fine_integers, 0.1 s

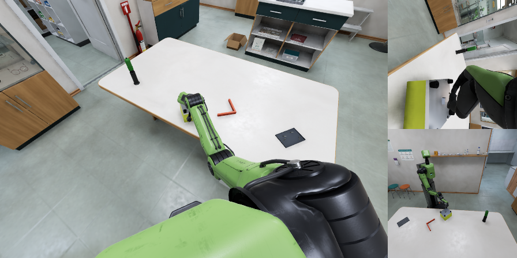R 674 -222 902, 37 -50 -78, 82 58 1, 0, tips 18 40 106, 19 53 107, 7 44 69, -10 41 61. Base. Head -22 56. Camera 116 -27 1505, 52 -21 -83, -38 -93 0
67364,-22242,90171,11582,22279,-3904,0,1829,4031,10582,1894,5342,10747,681,4358,6884,-987,4103,6146,0,0,0,-3855,9772

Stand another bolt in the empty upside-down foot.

66999,-20450,89605,10574,22255,-3868,0,1863,4132,10475,1896,5187,10625,675,4373,6826,-988,4083,6076,-19,0,-5,-3847,9745
